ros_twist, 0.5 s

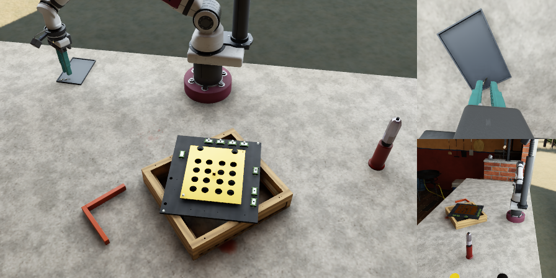R 30 -509 45, 4 0 -100, 56 83 2, 14. Camera 1135 170 966, -67 -10 -73, -15 99 0

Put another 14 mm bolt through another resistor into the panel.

twist: {linear: {x: -0.001, y: 0.008, z: -0.007}, angular: {x: 0.03, y: 0.05, z: -0.92}}
gripper: {position: 0.014}
